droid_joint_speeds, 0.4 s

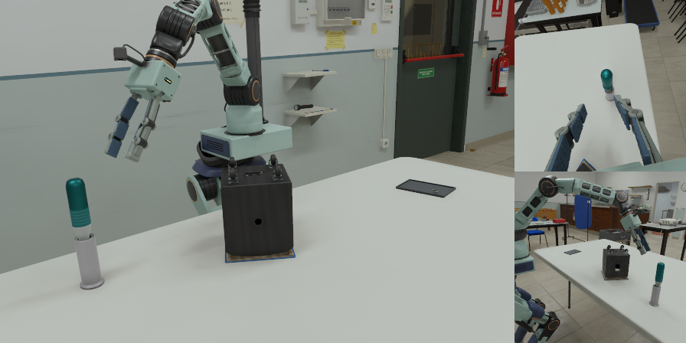R joints 59 41 22 65 139 -50 -131, 486 -593 1027, 15 -56 -82, -97 -26 0, 60. Torso joints 279. Base. Camera 1335 -872 1216, -79 55 -28, 59 81 -5

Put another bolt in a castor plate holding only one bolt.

[0.00, 0.01, 0.00, -0.01, 0.00, 0.00, 0.00, 0.57, 0.000, 0.030, 0.121, 0.000]
